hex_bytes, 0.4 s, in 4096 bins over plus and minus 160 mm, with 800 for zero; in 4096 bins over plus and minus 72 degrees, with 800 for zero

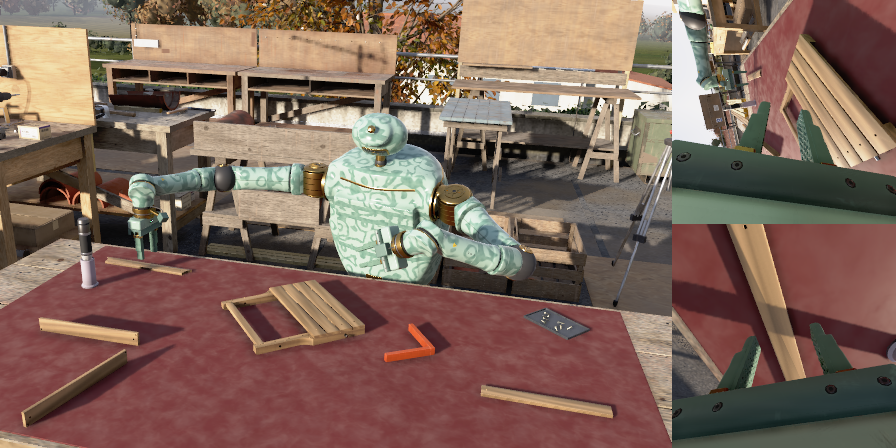R -574 767 1863, 1 100 0, -33 1 -94, 58. L 92 639 1561, -71 47 52, 26 87 -43, 32. Base. Camera 826, 1 33 94, 100 -3 0

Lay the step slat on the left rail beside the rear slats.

74178D8E77F77F87C3788800800800800800800B50800800800
